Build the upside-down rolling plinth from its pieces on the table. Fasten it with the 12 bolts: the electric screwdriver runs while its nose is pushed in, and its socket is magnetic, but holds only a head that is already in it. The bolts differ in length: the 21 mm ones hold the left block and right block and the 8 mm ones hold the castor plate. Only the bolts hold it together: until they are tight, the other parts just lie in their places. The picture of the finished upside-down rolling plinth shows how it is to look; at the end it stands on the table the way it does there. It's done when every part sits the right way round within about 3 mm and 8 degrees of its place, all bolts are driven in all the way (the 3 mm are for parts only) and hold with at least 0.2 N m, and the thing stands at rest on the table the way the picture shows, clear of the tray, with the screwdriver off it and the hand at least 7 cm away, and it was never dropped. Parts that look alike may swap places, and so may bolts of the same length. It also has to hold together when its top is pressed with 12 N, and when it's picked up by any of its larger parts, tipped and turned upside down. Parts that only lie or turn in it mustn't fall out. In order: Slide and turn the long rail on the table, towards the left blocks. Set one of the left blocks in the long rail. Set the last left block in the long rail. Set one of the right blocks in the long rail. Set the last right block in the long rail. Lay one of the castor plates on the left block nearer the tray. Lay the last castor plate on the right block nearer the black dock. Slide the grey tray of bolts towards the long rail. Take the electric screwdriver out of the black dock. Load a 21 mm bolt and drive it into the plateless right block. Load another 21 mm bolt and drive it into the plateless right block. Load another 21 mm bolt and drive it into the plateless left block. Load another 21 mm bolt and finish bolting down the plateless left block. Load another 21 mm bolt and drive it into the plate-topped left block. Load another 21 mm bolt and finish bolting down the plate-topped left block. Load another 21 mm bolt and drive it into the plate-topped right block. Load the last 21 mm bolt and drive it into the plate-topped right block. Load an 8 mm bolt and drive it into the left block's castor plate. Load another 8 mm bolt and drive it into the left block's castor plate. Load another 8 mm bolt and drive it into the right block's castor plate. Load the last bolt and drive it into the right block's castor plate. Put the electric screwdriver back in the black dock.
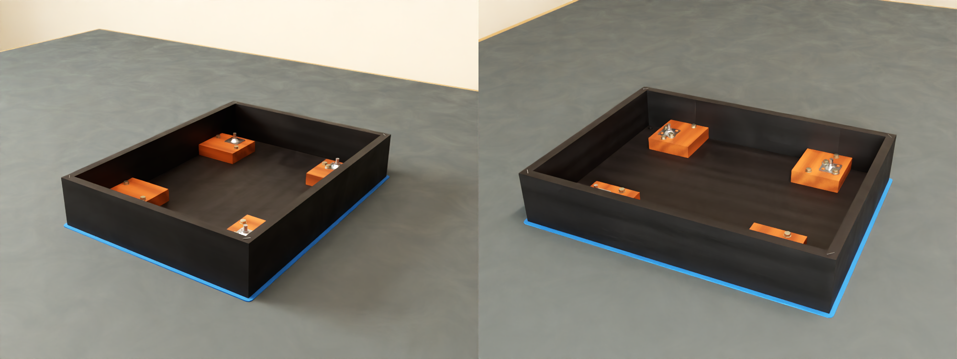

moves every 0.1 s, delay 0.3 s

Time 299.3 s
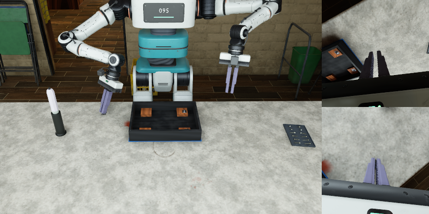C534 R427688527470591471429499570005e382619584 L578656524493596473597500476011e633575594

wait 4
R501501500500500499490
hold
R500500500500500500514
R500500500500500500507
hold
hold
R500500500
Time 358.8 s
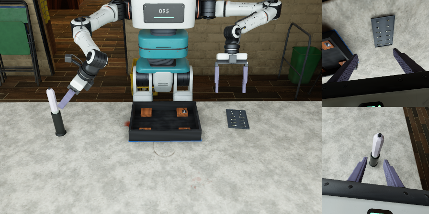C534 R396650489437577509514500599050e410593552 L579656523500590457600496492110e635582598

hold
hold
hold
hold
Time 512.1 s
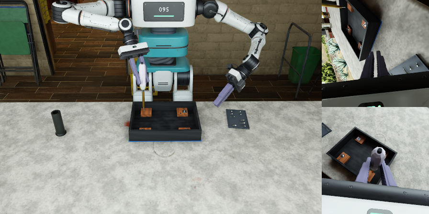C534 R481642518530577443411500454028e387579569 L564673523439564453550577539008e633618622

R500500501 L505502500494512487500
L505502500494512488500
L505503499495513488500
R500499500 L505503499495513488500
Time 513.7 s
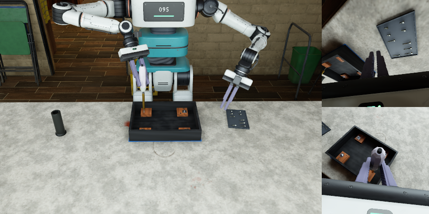C534 R481644518530577443411500454028e387580569 L574678522463588472587523457008e631619608

L506502500499516491500
L505502500500516491500
L505502500499516491500
L506501500499516492500
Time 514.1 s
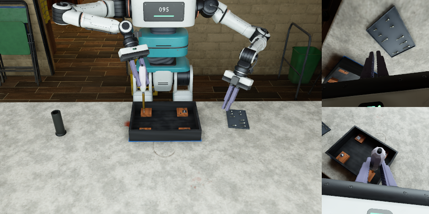C534 R481644518530577443411500454028e387580569 L577679522471593479574508433008e629619603

L506501500500517492500
L505502500501517492500
L505502499501517492500
L505501499501517492500
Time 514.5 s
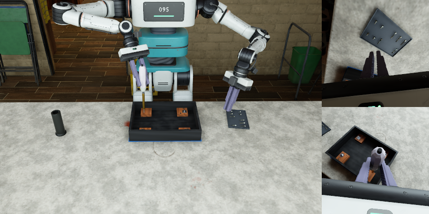C534 R481644518530577443411500454028e387580569 L579680522478596484558500418008e628620599

L506501500502517493500
L506501500502517493500
L505501500502517493500
L505501500502516494500
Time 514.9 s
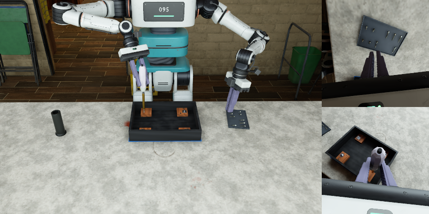C534 R481644518530577443411500454028e387580569 L582680522487599492530496405008e625620593

L505502500503516494500
L505504500503514495500
L504506500502511496500
L502509500501507498500
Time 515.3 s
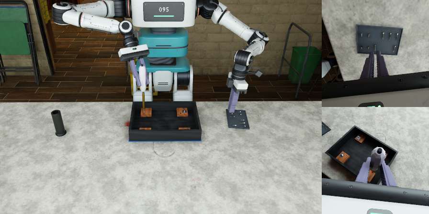C534 R481644518530577443411500454028e387580569 L584681522494600497508497400008e623619590

L501510500
L501510500
L500507500
L500504500
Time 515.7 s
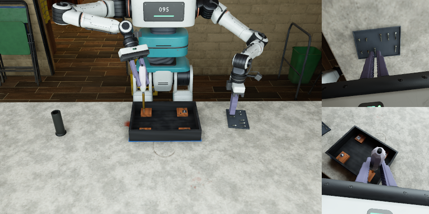C534 R481644518530577443411500454028e387580569 L585685521499600500493500400008e621620587

hold
hold
hold
hold
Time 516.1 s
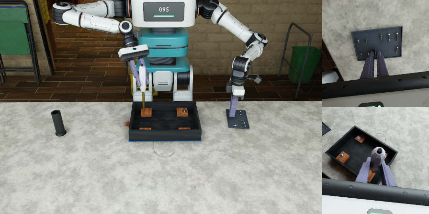C534 R481644518530577443411500454028e387580569 L585687521499600500493500400008e621621587

hold
hold
hold
hold
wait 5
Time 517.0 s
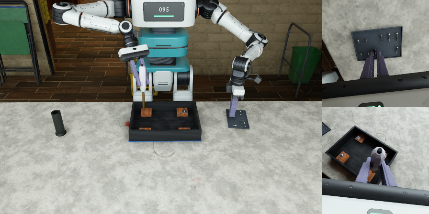C534 R481644518530577443411500454028e387580569 L585687521499600500493500400008e621621587

hold
hold
hold
hold
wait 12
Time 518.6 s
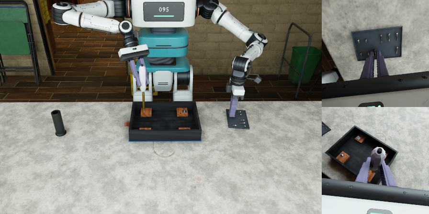C534 R481644518530577443411500454028e387580569 L585687521499600500493500400008e621621587

hold
hold
hold
hold
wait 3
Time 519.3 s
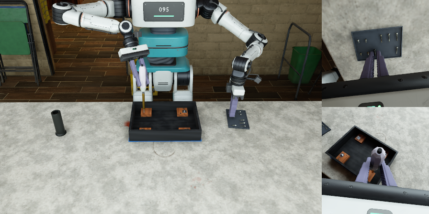C534 R481644518530577443411500454028e387580569 L585687521499600500493500400008e621621587

hold
hold
hold
hold
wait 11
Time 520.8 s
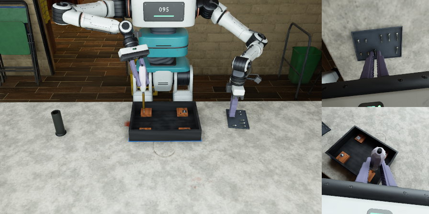C534 R481644518530577443411500454028e387580569 L585687521499600500493500400008e621621587

hold
hold
hold
hold
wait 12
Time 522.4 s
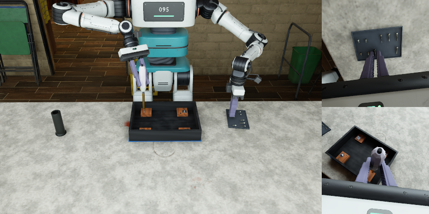C534 R481644518530577443411500454028e387580569 L585687521499600500493500400008e621621587

L500501500
R500500500 L499504500
R500501500 L499505501
R500503500 L500504501500499500500
R500503500 L500504500
R500502500 L500504500
R500501500 L500503500
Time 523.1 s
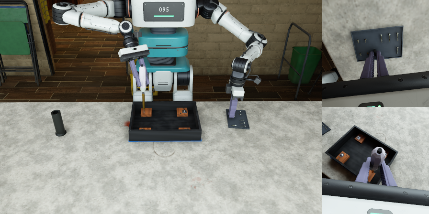C534 R481644518530577443411500454028e387580569 L585688521499600500493500400008e621621587

R500501501
R500502501 L500501500500500499491
R500503500
R500502500
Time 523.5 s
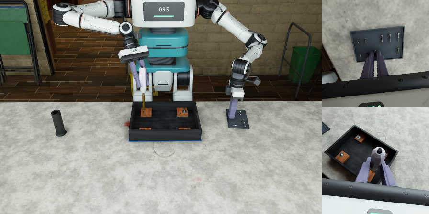C534 R481645518530577443411500454028e387581568 L585689521499600500494500400008e621622587

hold
hold
hold
hold
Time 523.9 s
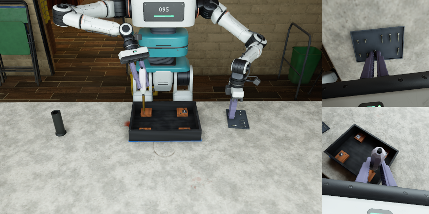C534 R481647518530577443411500454028e387581568 L585689521500600500494500400006e620622587

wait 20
R500501500 L500497501
R500503500 L500489501
R500504501 L499484500500497502500
R500505501 L497487500500492504500
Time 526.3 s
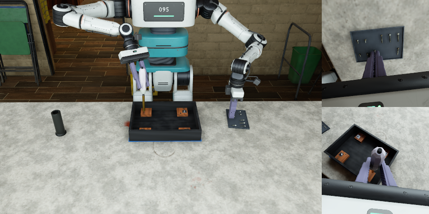C534 R481647518530577443411500454028e387581568 L585689522499600500494500400002e620622587

R500506501 L495493500500487506500
R500506500 L494496500500484507500
R499507501 L494498500501483508500
R499509500 L494499500501483508500
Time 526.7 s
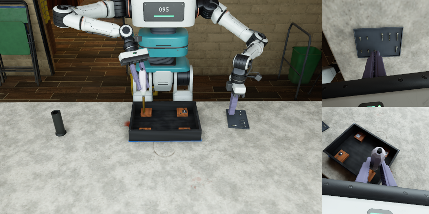C534 R481649518530577443411500454028e387583568 L584684522495600500503500400002e622620588

R499509500 L494498500502484508500
L494498500502484508500
R499508500 L494498499502483508500
L494498500503483508500
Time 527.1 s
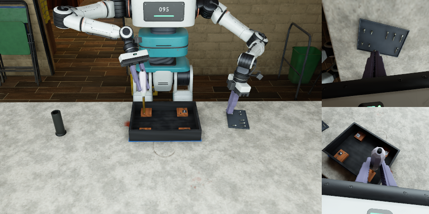C534 R481650518530576443411500454028e387584568 L581683522484599498528503404002e623621590

L494497500504484508500
L494498500504484508500
L494498499504484508500
L494498500505485508500
